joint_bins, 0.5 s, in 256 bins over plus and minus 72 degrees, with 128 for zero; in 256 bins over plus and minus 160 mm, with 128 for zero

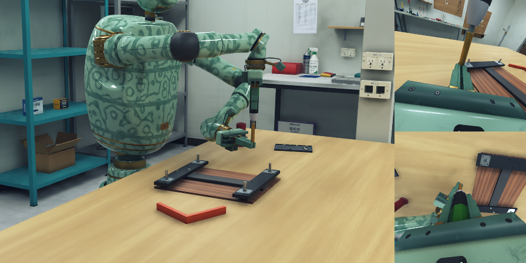R joints 105 15 -90 85 131 -112 85, 520 -38 223, 0 0 -100, 35 -94 0, 30. L joints 75 15 -121 102 -10 -92 -36, 512 -35 85, 90 -43 -8, -43 -90 0, 3. Torso joints 275. Base. Camera 1163 -1779 502, -43 88 -20, 90 44 2

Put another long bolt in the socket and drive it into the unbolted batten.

129 128 128 128 129 127 128 1 128 128 128 128 128 128 128 1 128 128 128 128
